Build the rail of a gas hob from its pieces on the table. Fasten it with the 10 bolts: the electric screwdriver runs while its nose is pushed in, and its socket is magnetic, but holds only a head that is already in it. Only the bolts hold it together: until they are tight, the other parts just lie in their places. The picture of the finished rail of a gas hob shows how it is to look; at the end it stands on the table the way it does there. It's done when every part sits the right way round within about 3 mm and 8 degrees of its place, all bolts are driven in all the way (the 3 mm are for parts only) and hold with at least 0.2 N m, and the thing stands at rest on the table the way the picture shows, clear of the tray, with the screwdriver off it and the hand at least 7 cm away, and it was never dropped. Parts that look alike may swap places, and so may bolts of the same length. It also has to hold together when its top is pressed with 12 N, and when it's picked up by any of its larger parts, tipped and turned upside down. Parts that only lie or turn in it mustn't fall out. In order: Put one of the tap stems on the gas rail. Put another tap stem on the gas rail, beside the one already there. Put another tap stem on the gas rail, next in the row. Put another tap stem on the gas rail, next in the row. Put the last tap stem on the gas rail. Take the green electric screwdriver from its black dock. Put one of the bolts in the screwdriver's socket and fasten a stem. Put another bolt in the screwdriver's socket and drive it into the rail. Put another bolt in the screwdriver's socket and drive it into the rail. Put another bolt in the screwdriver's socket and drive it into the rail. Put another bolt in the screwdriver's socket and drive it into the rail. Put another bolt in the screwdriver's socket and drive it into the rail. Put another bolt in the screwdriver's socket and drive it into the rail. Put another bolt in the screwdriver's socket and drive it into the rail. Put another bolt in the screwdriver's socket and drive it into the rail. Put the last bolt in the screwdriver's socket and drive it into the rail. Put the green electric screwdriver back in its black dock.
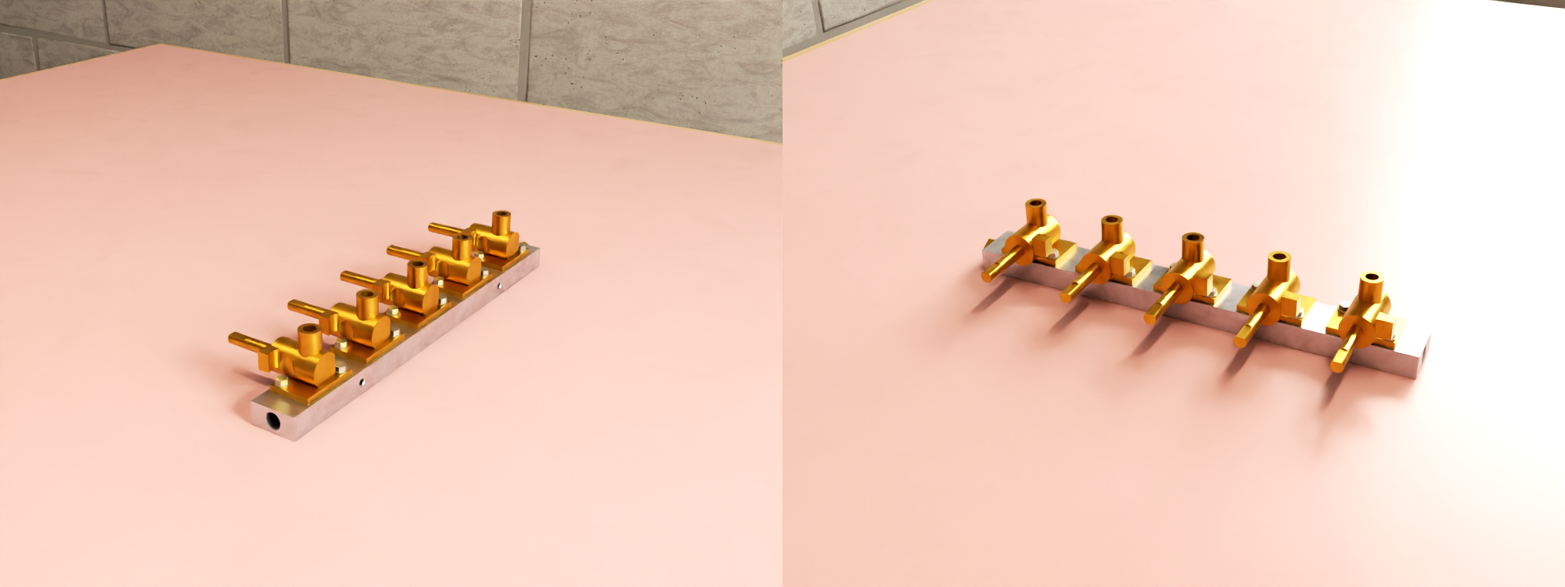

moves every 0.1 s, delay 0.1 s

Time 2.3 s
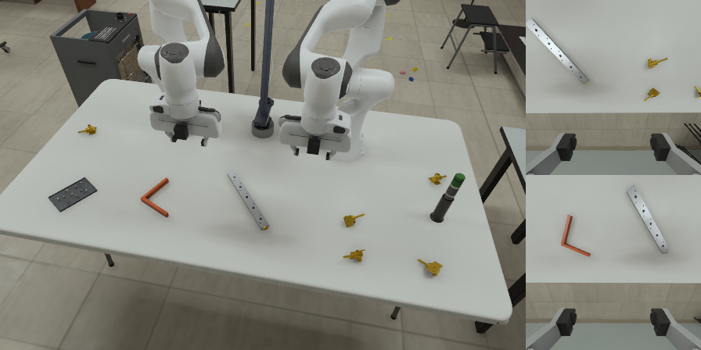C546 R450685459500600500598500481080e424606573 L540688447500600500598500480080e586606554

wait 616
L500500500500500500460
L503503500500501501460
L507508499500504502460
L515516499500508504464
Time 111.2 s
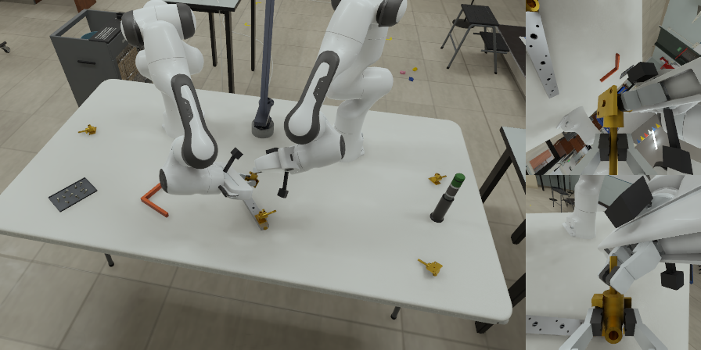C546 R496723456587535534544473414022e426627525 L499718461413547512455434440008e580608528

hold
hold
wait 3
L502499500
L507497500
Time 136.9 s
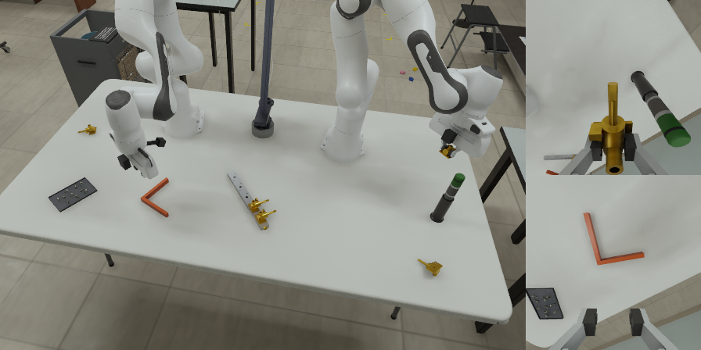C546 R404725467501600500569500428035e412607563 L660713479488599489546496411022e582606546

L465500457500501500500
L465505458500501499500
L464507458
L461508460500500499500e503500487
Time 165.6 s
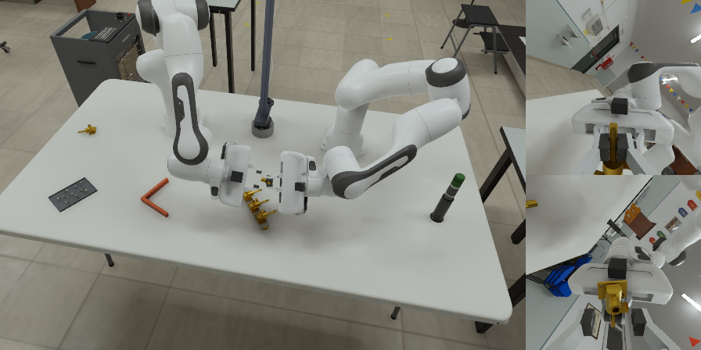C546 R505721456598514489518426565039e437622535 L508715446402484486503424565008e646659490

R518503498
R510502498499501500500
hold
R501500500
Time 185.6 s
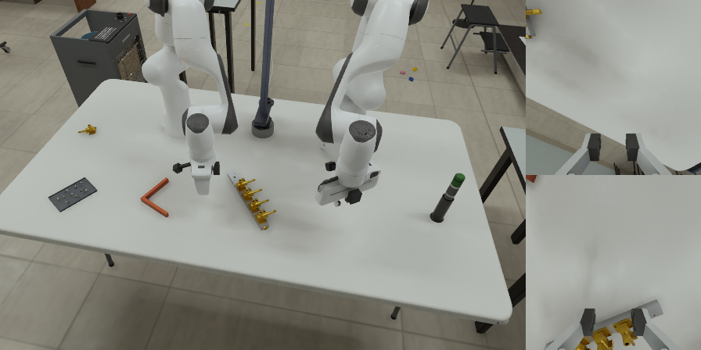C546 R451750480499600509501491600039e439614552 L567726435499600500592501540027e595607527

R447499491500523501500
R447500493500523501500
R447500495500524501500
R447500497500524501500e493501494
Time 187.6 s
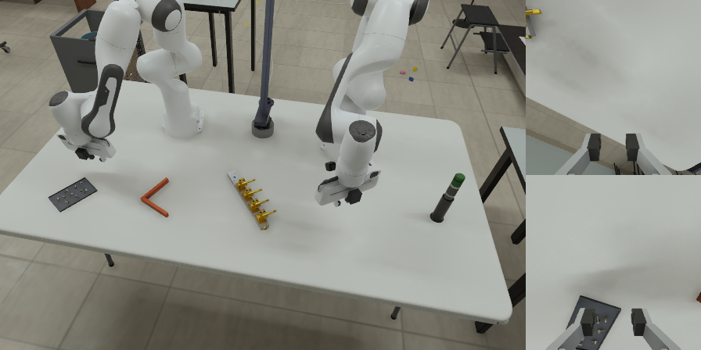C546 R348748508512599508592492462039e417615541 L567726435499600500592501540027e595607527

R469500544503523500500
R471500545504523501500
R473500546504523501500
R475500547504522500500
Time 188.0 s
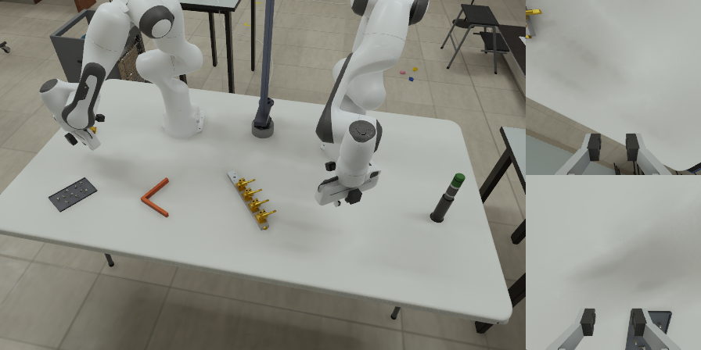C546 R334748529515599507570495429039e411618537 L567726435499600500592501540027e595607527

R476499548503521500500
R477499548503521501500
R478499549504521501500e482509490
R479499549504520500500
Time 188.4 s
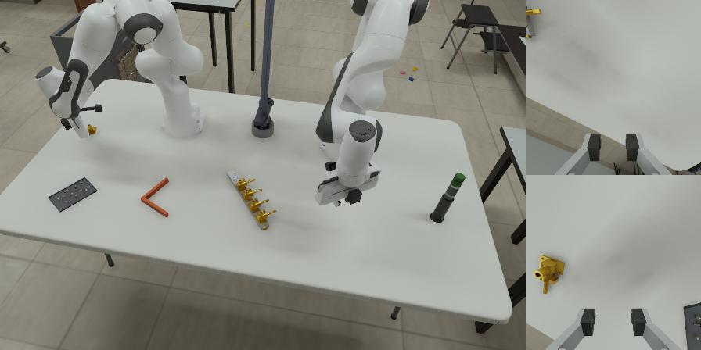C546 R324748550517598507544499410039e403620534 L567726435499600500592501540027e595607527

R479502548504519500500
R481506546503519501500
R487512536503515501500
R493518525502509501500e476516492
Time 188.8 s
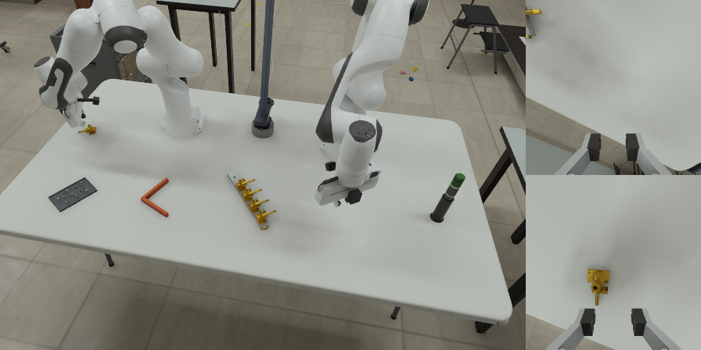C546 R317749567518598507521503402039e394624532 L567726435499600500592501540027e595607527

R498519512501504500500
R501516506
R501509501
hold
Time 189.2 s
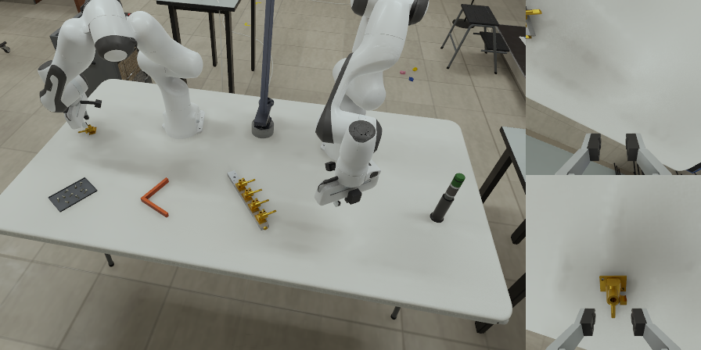C546 R316757572519598507515504401039e386630529 L567726435499600500592501540027e595607527

hold
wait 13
R501501500
R502505501
R503510502
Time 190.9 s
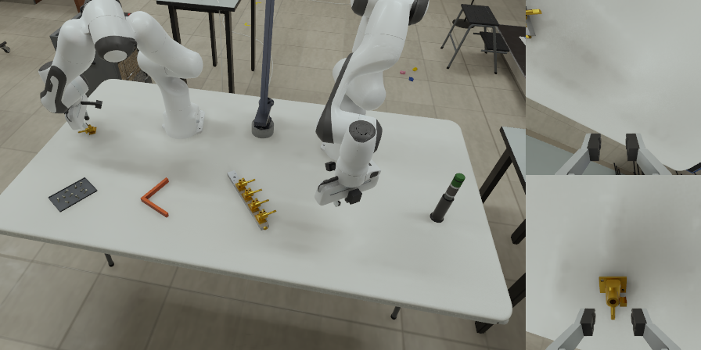C546 R316757572519598507515504401039e386630529 L567726435499600500592501540027e595607527

R504518502
R504522502
R504519502
R502512501
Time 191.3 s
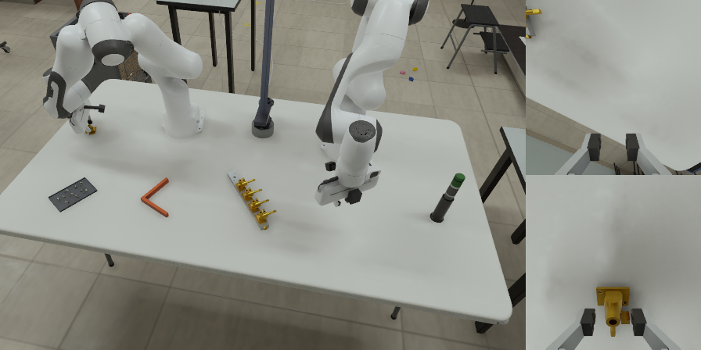C546 R317764573519598507515504401039e382633528 L567726435499600500592501540027e595607527

hold
R500501500
R500500499500500500462
hold
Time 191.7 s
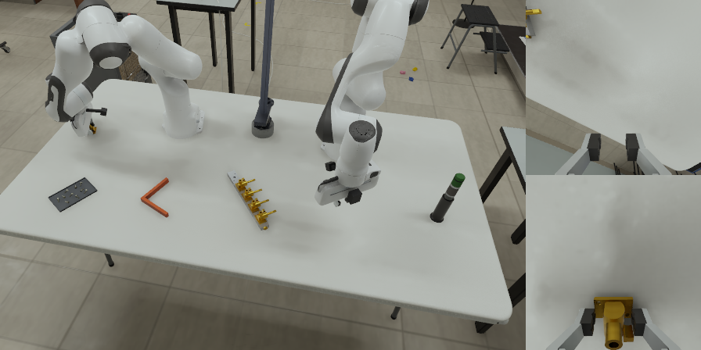C546 R318767573519598507515504401039e380635528 L567726435499600500592501540027e595607527

hold
hold
hold
hold
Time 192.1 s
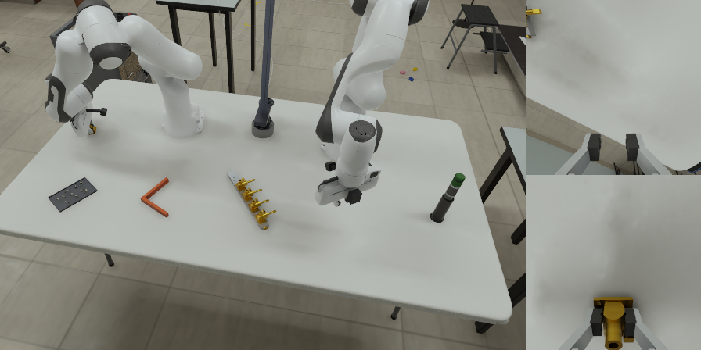C546 R318767573519598507515504401022e380635528 L567726435499600500592501540027e595607527

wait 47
R500498500
R500492500
R499484499500499501500
R499473497500498500500
R501467489500496500500e527480506
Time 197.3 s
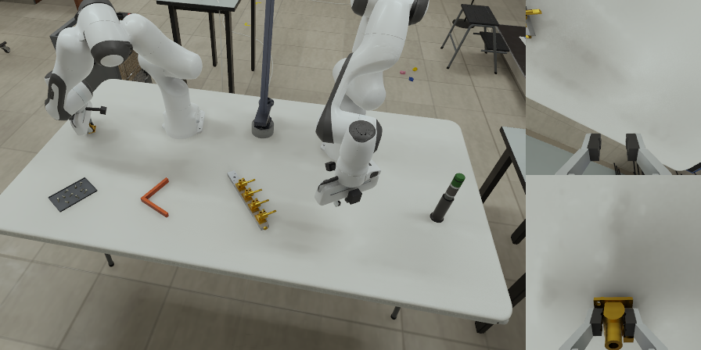C546 R318764573518598507516504401022e382633528 L567726435499600500592501540027e595607527

R506470475499491500500
R512479461497485499500
R516488453497482499500
R518495450497481499500e526489505
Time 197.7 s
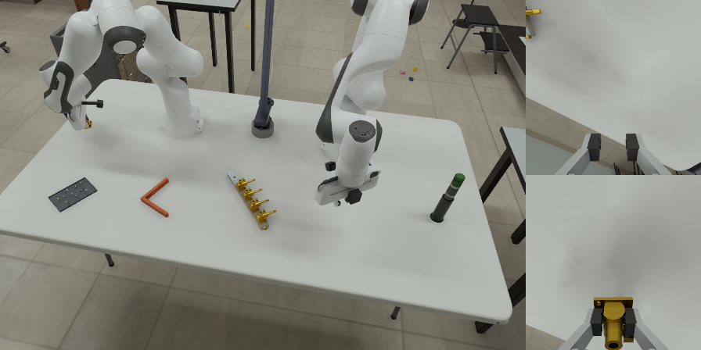C546 R320752563517598507529502404022e395624532 L567726435499600500592501540027e595607527

R518498449496480499500
R518499449496480499500
R519499449496480500500e517494505
R520499449496479500500
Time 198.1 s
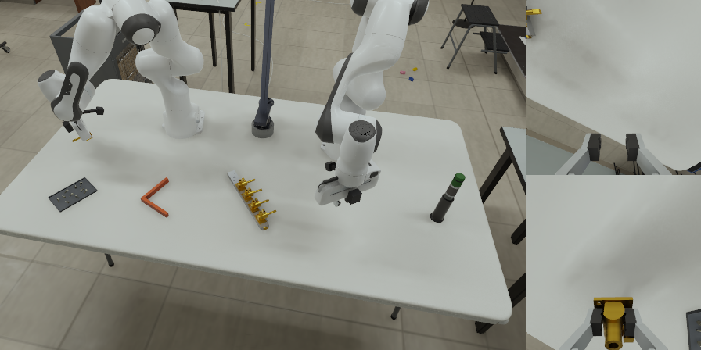C546 R329751539516598507558496419022e406619535 L567726435499600500592501540027e595607527

R522499450496479499500
R524499450496478499500
R525499452496477500500
R527498454495476500500e511497503
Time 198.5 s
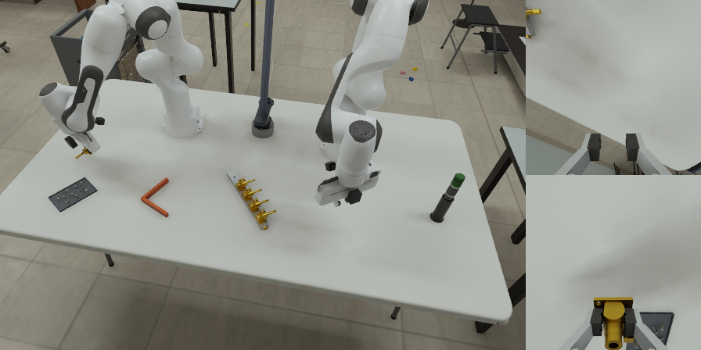C546 R338750520515599507578493438022e410618537 L567726435499600500592501540027e595607527

R530499456495476500500
R533499457496475500500
R536499460496474500500
R538500463496473500500
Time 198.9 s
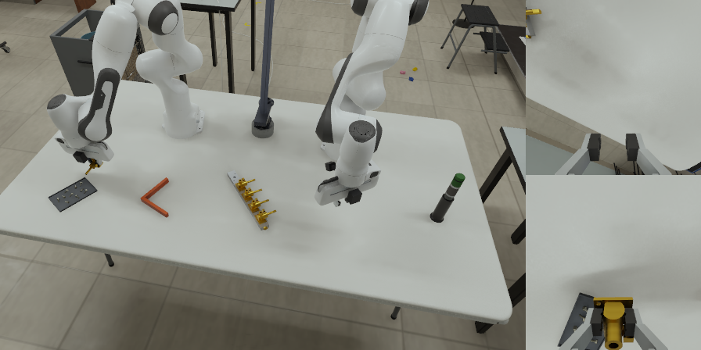C546 R350750501512599506595490471022e415616538 L567726435499600500592501540027e595607527

R540500466496472500500
R543499469496471500500
R546498472496471500500
R548499477497471500500e511497506
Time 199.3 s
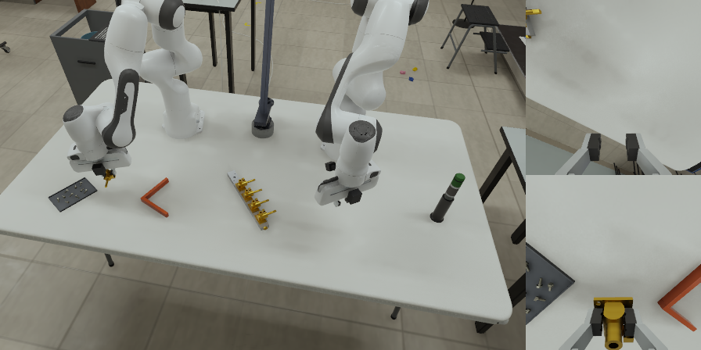C546 R367750487509599505599490514022e419615540 L567726435499600500592501540027e595607527

R550499482497471500500
R552499486497471500500
R552499490497471500500
R553499495497472500500
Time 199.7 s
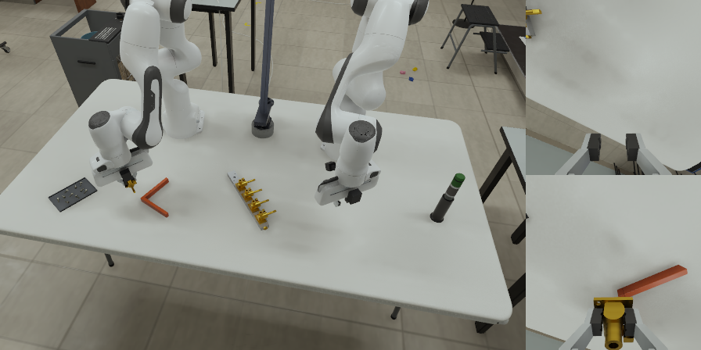C546 R388750479507600504583492555022e423614544 L567726435499600500592501540027e595607527

R553499499498473500500
R554499503498473500500
R554499507498474500500
R553499510498475500500
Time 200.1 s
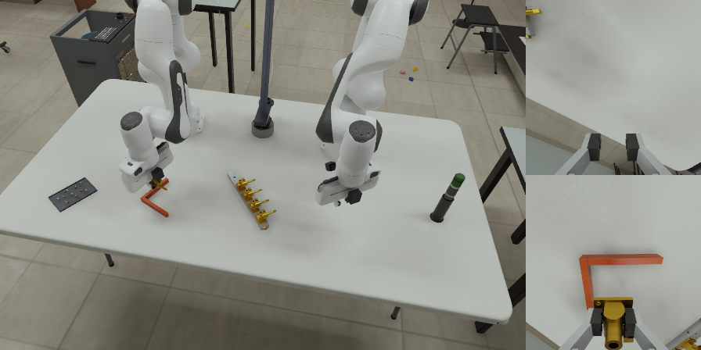C546 R411750478504600503553495584022e425612548 L567726435499600500592501540027e595607527

R552500513499476500500
R552500515499477500500
R551499517499477500500
R550498518499478500500
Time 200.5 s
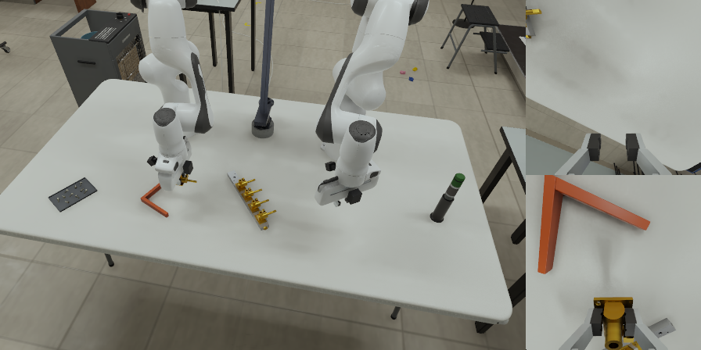C546 R433750483502600502520497598022e427611553 L567726435499600500592501540027e595607527

R550498520500479501500
R550499521500479501500
R551498522499479500500
R549500522499480500500e516501508
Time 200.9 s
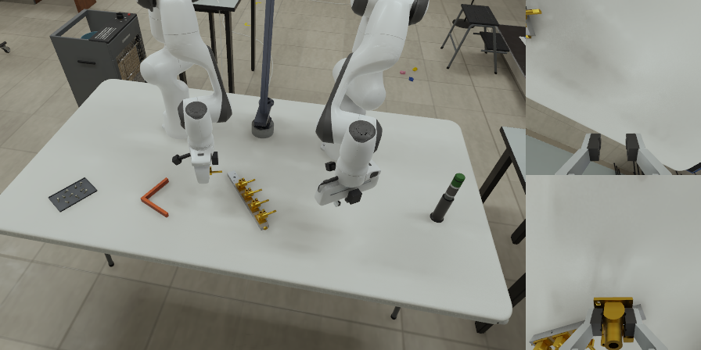C546 R455749491500600502488498599022e430610557 L567726435499600500592501540027e595607527

R547505521500480500500
R539514518500483501500
R525523512500489500500
R513526506500495500500
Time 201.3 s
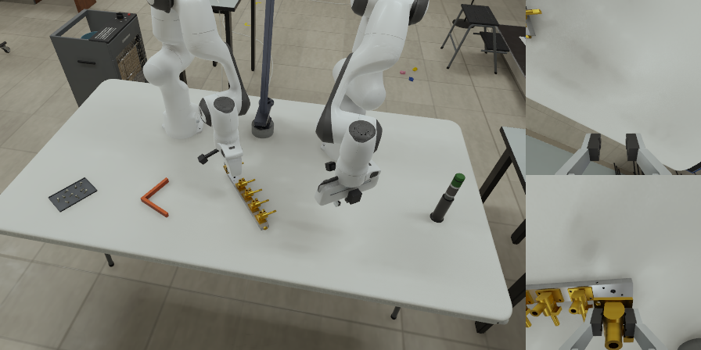C546 R474752500498600501460499592022e439612559 L567726435499600500592501540027e595607527

R504521502
R501514500
R499506499500500499500
hold
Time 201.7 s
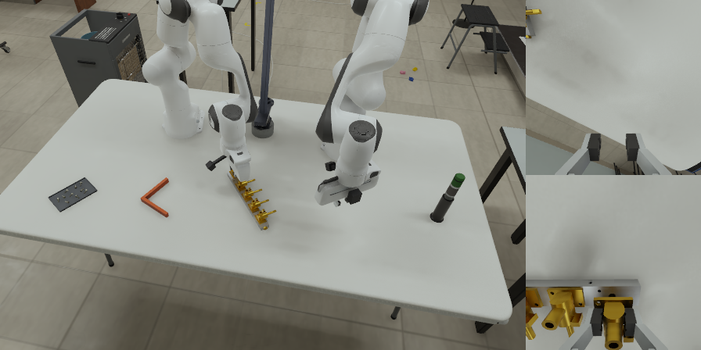C546 R478761502498600500456499590022e449617554 L567726435499600500592501540027e595607527

hold
hold
hold
hold
hold
hold
hold
R500500500
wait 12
R500500500
R500501499
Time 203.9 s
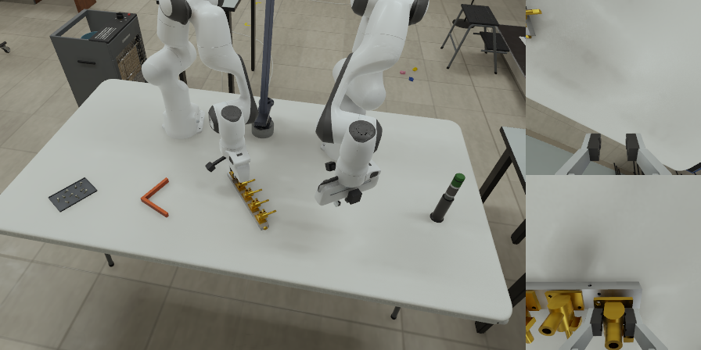C546 R478761501499600501456499590022e449617553 L567726435499600500592501540027e595607527

R500502499
R500503499
R500503500
R500502500
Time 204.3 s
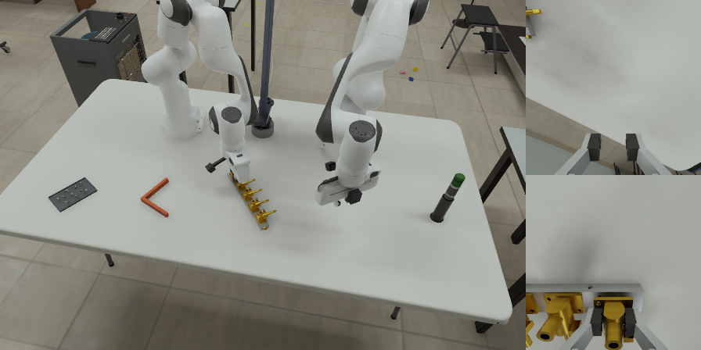C546 R478763501499600501456499590022e449618553 L567726435499600500592501540027e595607527

R500502500
R500503500
hold
R500501500
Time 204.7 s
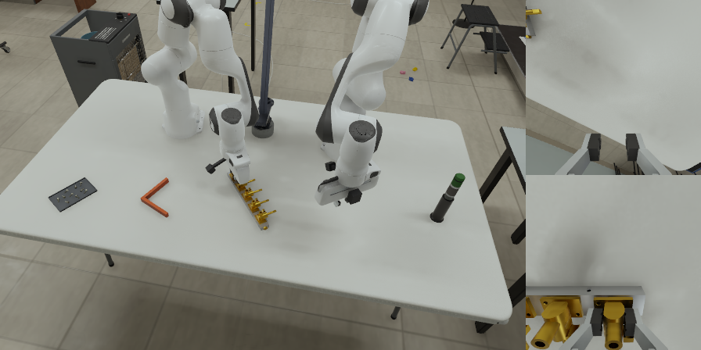C546 R478764501499600501456499590022e450619552 L567726435499600500592501540027e595607527

hold
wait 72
L501501500
L502502500501500499500
L505503500
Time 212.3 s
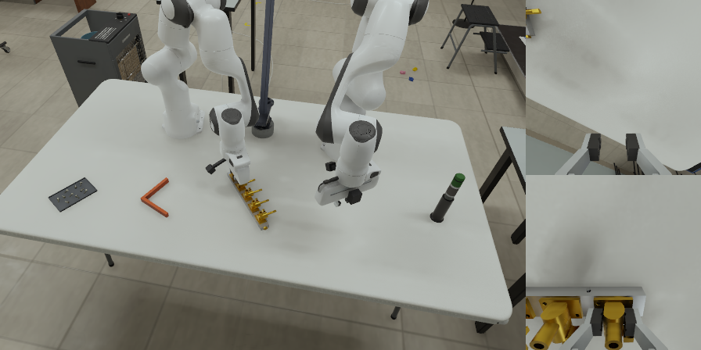C546 R478764501499600501456499590022e450619552 L567726435499600500592501540027e595607527

L508504500501501499500
L512505501502501499500
L515506502503501499500
L518506502503501499500
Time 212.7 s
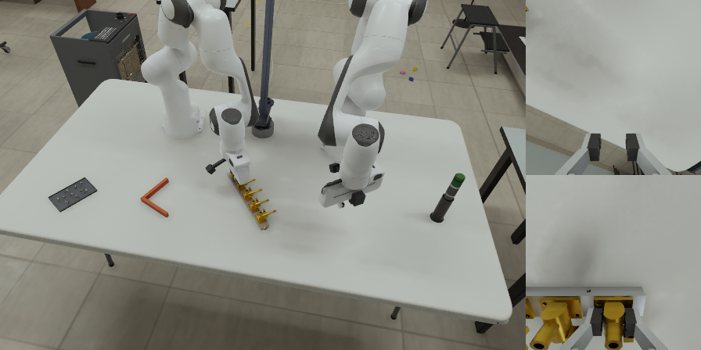C546 R478764501499600501456499590022e450619552 L572728435501600503592498538027e593607526

L521507502503502498500
L523507502503502498500
L526506502504502498500
L529505503504502497500
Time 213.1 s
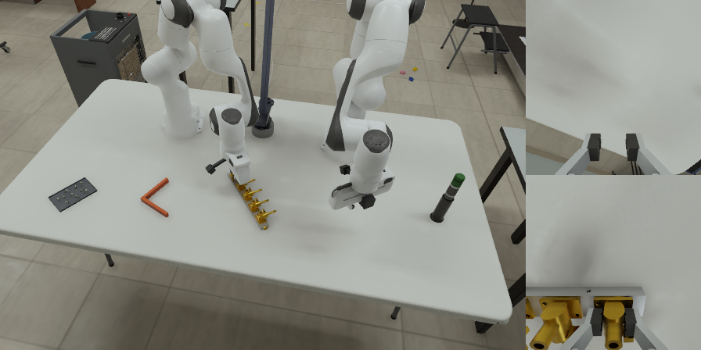C546 R478764501499600501456499590022e450619552 L580731436503600507593494536027e592608525

L531504503504502497500
L533502503503502498500e496500499
L534499504503502498500e495500501
L538495504503502497500e494499503
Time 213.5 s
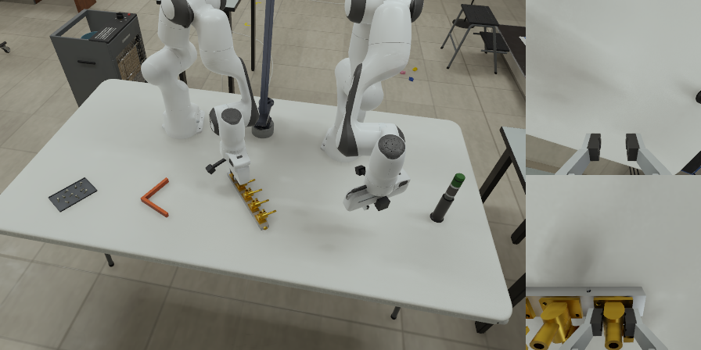C546 R478764501499600501456499590022e450619552 L593733437507599512594490532027e591608523

L538492504502502498500e493499504
L534490505501503498500e492499506
L535487505501503498500
L534485505501502499500e494498508
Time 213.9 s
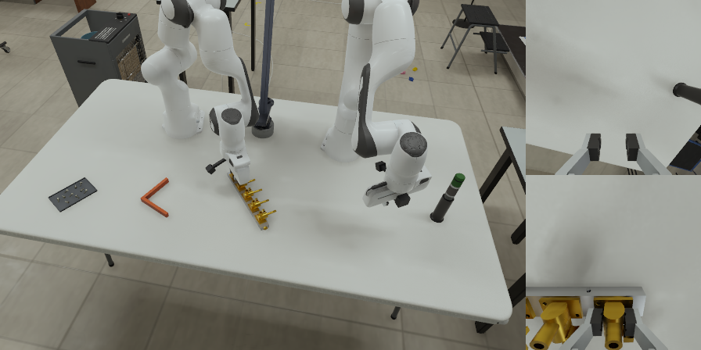C546 R478764501499600501456499590022e450619552 L609729440510598515595486528027e588608525

L533482505500502499500e497498510
L531481506499503500500
L529479506499503500500e497498513
L528479507499502501500e500498514
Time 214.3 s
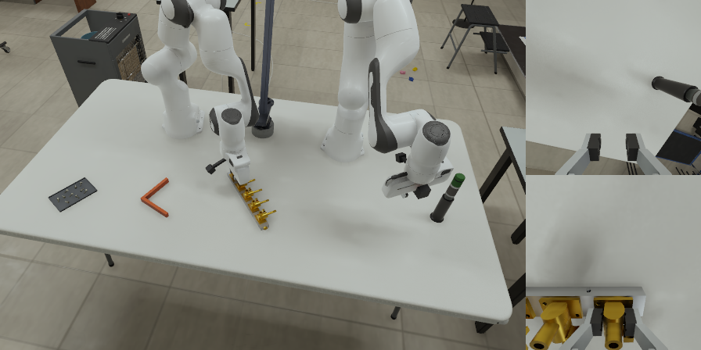C546 R478764501499600501456499590022e450619552 L623721442510599514596487524027e586607529

L526479507498502502500e501498515
L523479508497503502500e500498515
L521480508497503502500e501498515
L519481508497502502500e502499515
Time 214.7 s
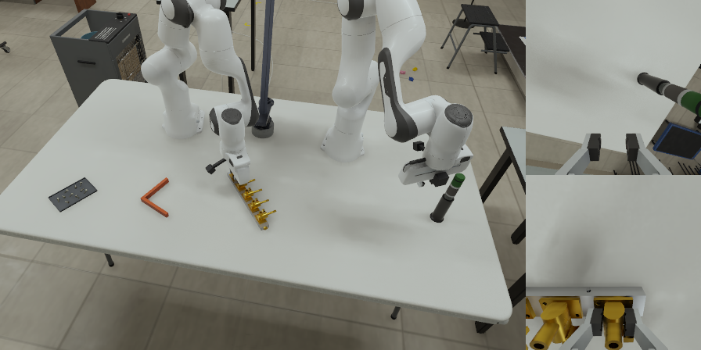C546 R478764501499600501456499590022e450619552 L633712445508599510597490520027e586606535

L517483507497502503500
L515484507497502503500e504499513
L513486507497502503500
L511488507498502503500e505499512
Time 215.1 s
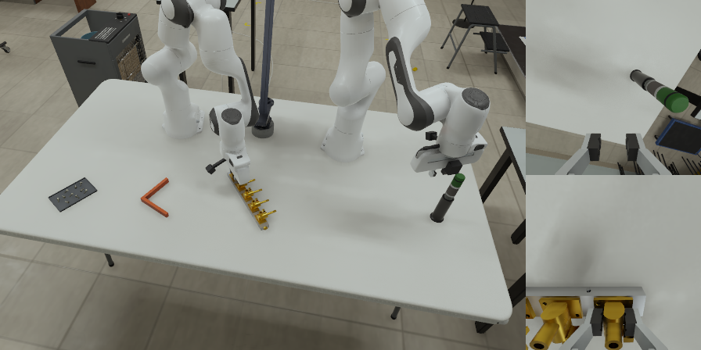C546 R478764501499600501456499590022e450619552 L641705448503600504599496517027e587606543

L509491506498502502500
L508492504498502502500e504500509
L506494503498502502500
L505496503
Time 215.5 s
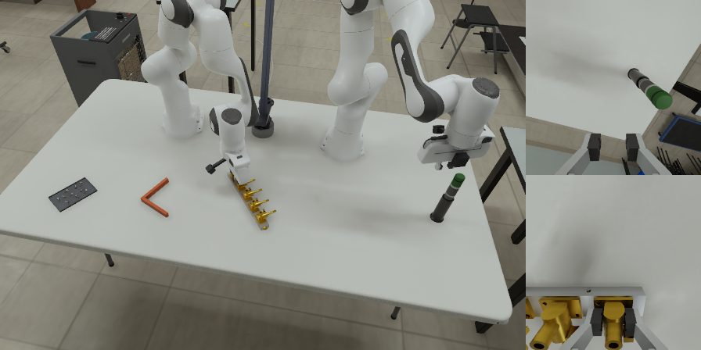C546 R478764501499600501456499590022e450619552 L644701450500600501599499514027e588605546

L503497502499500501500
hold
hold
hold
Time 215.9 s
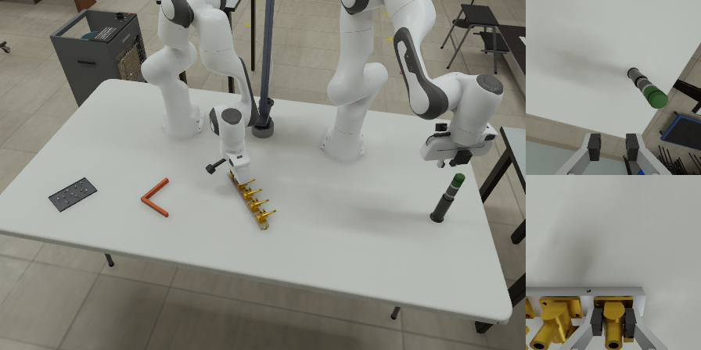C546 R478764501499600501456499590022e450619552 L645700451499600500599501513027e588605547

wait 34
R500500500500500500515 L502501501500500500522
R500501500500500500513 L505502502500501500500
L511504503
L520507504500502500500
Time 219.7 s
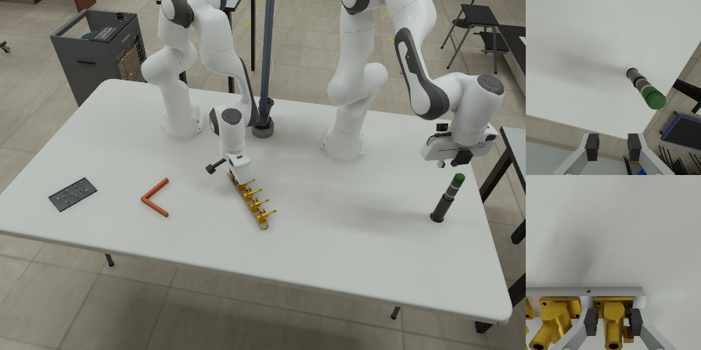C546 R478764501499600501456499590037e450619551 L647701452499600500599501513038e589605547

R500498499 L529511506500503500500
R500492499 L535515508500503500500
R499484499500501500500 L533518508500503499500
R497475498500503500500 L524520505499502499500
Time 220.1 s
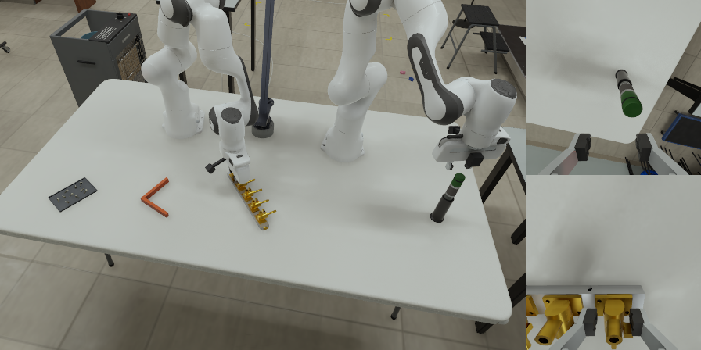C546 R477761501499600500456499590035e448617554 L661707455499600500600501508049e595605540

R489472495500509500500 L514519502
R477477488500518500500 L506516501500501500500
R467486483500527500476 L501510500
R461494480500531500500
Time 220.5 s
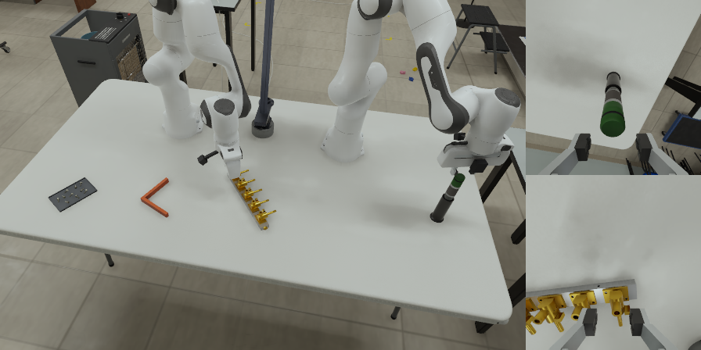C546 R471752497499600501474499597035e440612558 L665713455499600500600501506049e599606537

R459498479500533500500 L500501500
R457501480500534501500 L500500500
R458502481500534501500e499502493
R458502481500534500500
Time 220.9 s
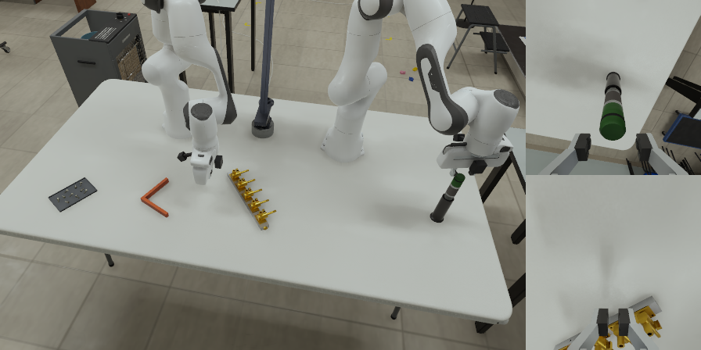C546 R453751489499600501523499597011e434611556 L665714455499600500600501506049e599606536

R458501482500533500500
R457501483499533501500
R457501485499533501500
R457502486500534501500
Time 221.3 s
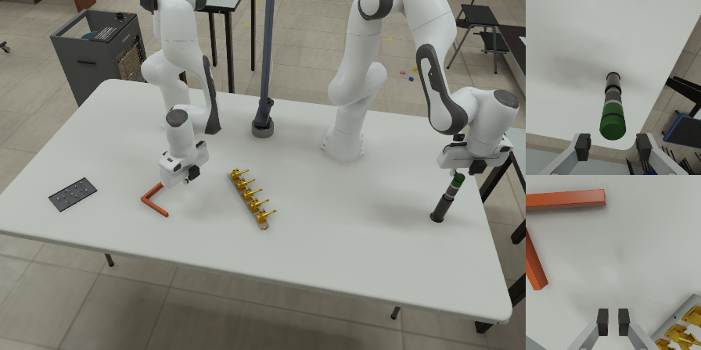C546 R436752482500600501568499574011e434612552 L665714455499600500600501506049e599606536

R457501486500534500500e504506489
R456501487500533500500
R456501488500533501500
R456501489500533501500
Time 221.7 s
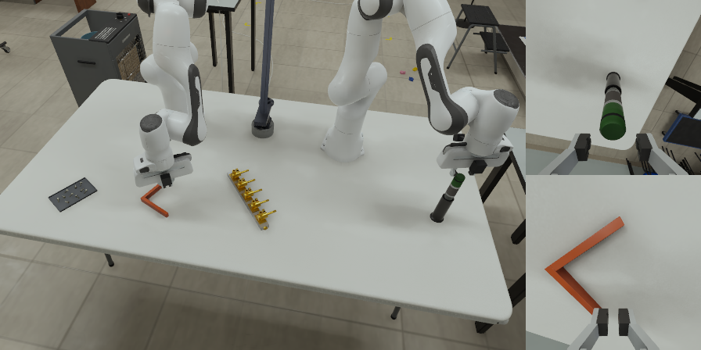C546 R417752476501600501595499531011e434614547 L665714455499600500600501506049e599606536

R457501490499533501500
R456501491499534501500
R456501492500533500500
R456502493500533500500e502512482
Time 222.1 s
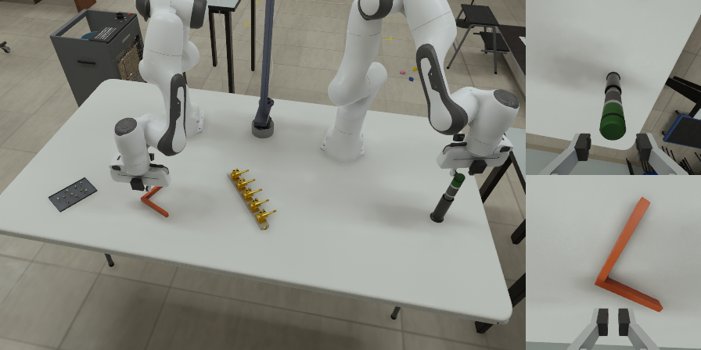C546 R399753471500600500598500481011e435618541 L665714455499600500600501506049e599606536

R455502495500533500500
R455502496500533500500
R454501496500534501500
R455501497500533501500e498515480
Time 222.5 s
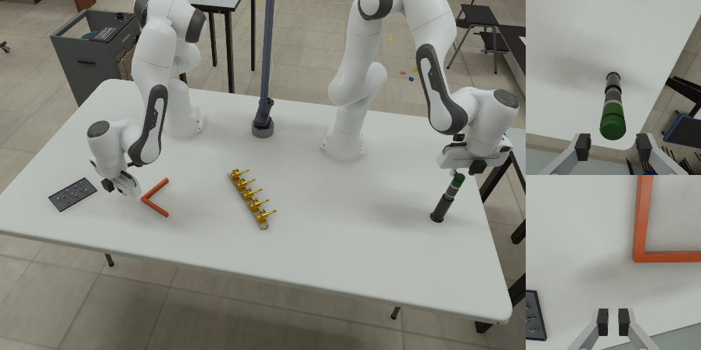C546 R380754469501600500576500436011e434623533 L665714455499600500600501506049e599606536

R454501498499533500500
R453501500499533500500
R454501501500533500500
R455501501500533500500e491519480
